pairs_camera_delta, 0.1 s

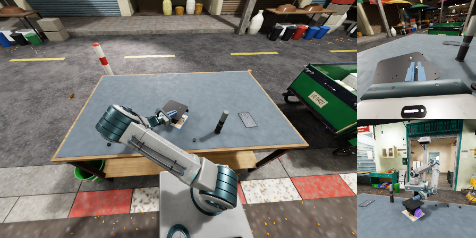R -26 -46 837, 75 -37 54, 64 59 -48, 6. Base. Camera 753, 0 -62 -78

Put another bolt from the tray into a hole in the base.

position x=+0 y=+0 z=+0 grip=+14 | base forward=+0 left=+0 turn_left=+0.0
